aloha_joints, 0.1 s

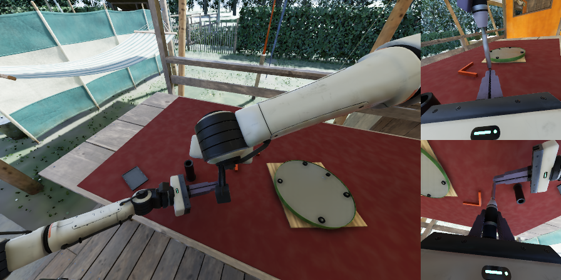R joints 115 9 -107 117 -107 80 -66, 443 -1 248, 57 -3 -82, 5 100 0, 31. L joints 19 47 -60 104 -37 14 -106, 425 10 89, 41 -89 -20, -91 -42 0, 3. Torso joints 381. Base. Camera 152 8 594, 72 7 -69, 9 -100 0
[0.323, 0.813, -1.040, 1.819, -0.646, 0.240, -1.846, 0.02, 2.002, 0.158, -1.876, 2.049, -1.865, 1.388, -1.147, 0.24, 0.381, 0.000, 0.000, 0.000]

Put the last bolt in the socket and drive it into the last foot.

[0.338, 0.820, -1.053, 1.833, -0.648, 0.228, -1.833, 0.00, 2.003, 0.158, -1.875, 2.050, -1.863, 1.389, -1.147, 0.00, 0.381, 0.000, 0.000, 0.000]
